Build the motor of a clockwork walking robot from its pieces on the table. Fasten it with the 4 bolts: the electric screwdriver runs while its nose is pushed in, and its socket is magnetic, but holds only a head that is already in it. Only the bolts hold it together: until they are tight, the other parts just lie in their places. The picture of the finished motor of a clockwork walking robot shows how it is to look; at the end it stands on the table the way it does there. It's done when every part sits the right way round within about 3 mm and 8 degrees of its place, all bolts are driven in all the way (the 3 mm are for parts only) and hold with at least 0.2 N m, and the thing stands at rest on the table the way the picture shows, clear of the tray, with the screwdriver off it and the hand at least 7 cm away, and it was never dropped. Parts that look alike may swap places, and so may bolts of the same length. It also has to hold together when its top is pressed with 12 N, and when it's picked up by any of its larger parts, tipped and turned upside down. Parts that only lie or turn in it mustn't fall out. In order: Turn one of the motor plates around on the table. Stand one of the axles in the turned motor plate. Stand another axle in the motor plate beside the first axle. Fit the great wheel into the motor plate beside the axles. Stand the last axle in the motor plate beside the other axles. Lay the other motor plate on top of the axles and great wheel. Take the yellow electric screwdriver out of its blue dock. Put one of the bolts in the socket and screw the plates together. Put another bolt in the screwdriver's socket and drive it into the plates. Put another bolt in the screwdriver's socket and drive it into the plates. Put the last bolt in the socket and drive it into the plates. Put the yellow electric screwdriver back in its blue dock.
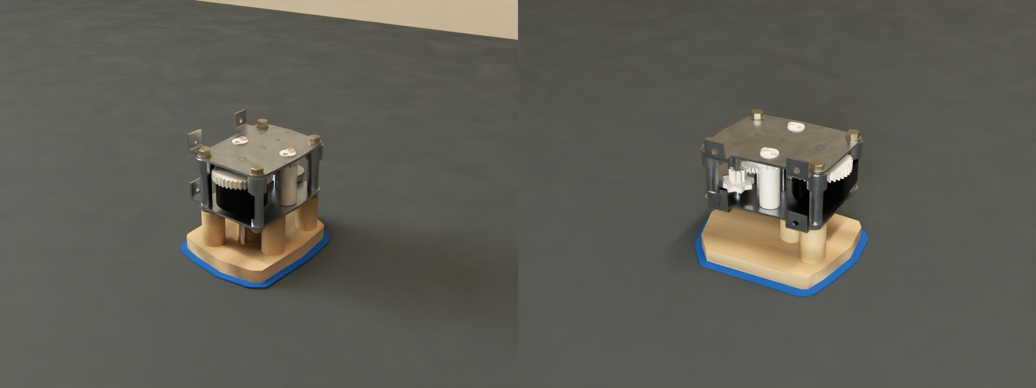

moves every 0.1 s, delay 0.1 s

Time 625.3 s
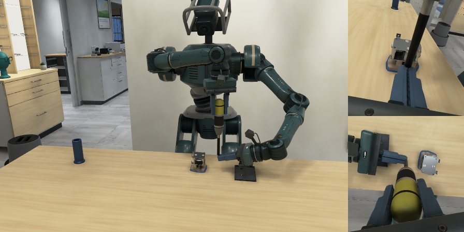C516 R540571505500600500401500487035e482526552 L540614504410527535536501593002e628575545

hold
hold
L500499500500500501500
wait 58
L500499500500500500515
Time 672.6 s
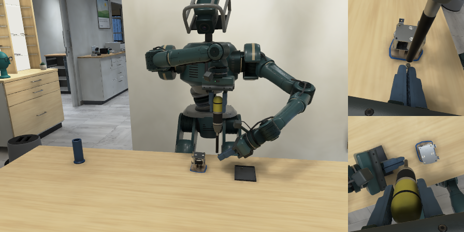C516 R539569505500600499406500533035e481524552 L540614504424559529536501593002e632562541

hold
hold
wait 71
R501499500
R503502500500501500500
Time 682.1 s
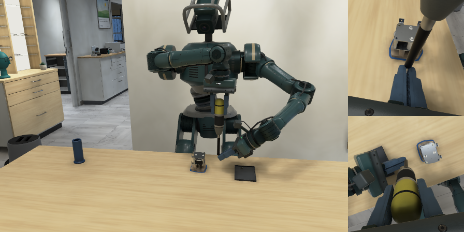C516 R540571505500600499407500536035e482525551 L541614504425559529536501593002e632561541

hold
Re499497500
hold
hold
hold
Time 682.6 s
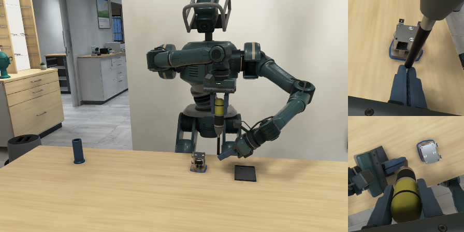C516 R540571505500600500407500536035e482524551 L541614504425559529536501593002e631561541

hold
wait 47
L500500500500500500514
L500500500500500500506
hold
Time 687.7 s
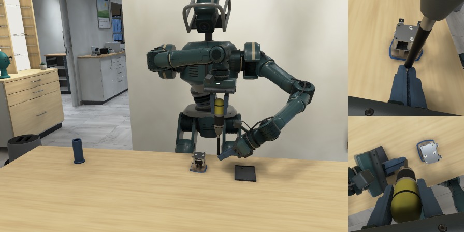C516 R540571505500600500407500536035e482525551 L541614504425559529536501593004e631561541

R501497500 L500500500500500500496
R500495500 L500500500500500500495
R499492500
R494491500 L500500500500500500497
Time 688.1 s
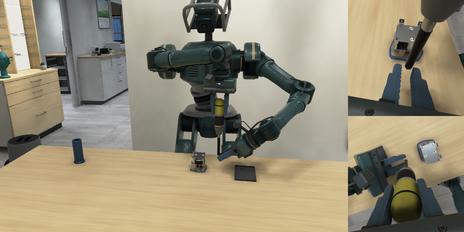C516 R540570505500600500407500536035e482524551 L540614503425559529536501593007e631561540

R485492499
R476495499 L500500501
R468498498 L496498502501500502500
R468501498 L491496504501500504497
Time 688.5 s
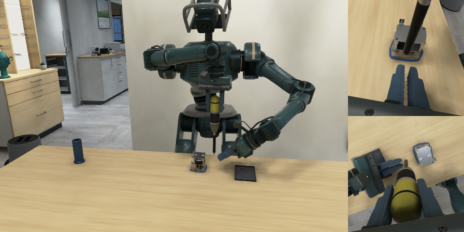C516 R534568504500600499407500536035e477523552 L540614504425559529536501593007e631561540

R478503498 L483492507502500506500
R490505499 L478488510503500508500
R497504500 L475487511504500510500
R499503500 L476489510503500509500
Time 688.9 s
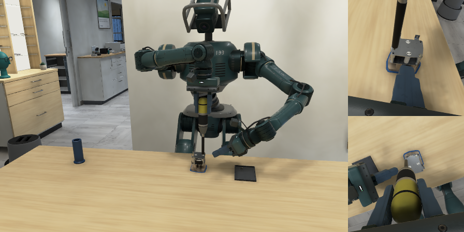C516 R525570504500600500407500536035e469525553 L533610507419550531536501593000e629564541

L479495508502500506500
L483499507501500504500
L487504506501500502500
L489506505
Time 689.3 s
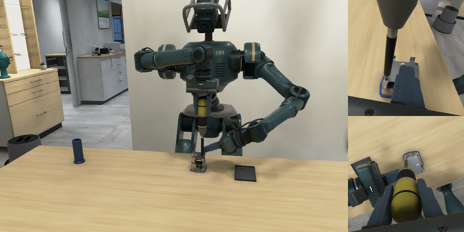C516 R525571504500600500407500536035e469525553 L525608510415542532536501593000e625567541

L490507504
L491507504
L494505502
L498504500
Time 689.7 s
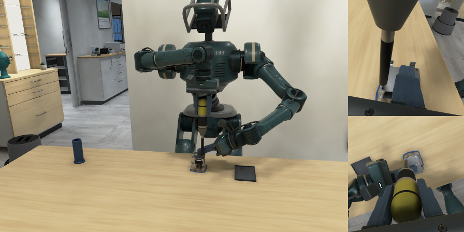C516 R525571504500600500407500536035e469525553 L521611512415541533536501593000e623569541

hold
hold
L500502501
hold
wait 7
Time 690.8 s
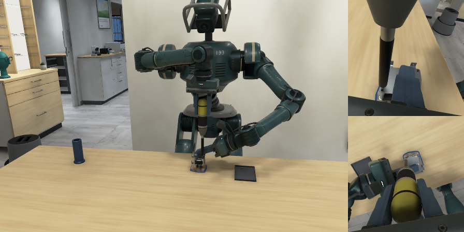C516 R525570504500600499407500536035e469525553 L520612512415541533536501593000e622569541

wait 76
R501501500
R501502500
R501503500
R500503500
R500502499
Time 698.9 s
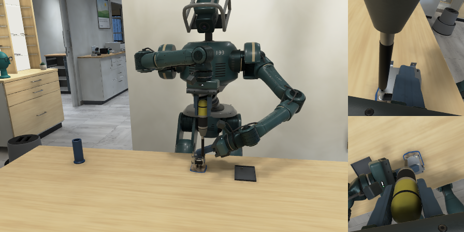C516 R525571504500600499407500536035e469525553 L520612512415541533536501593000e622569541

hold
R501500499
hold
R500501501
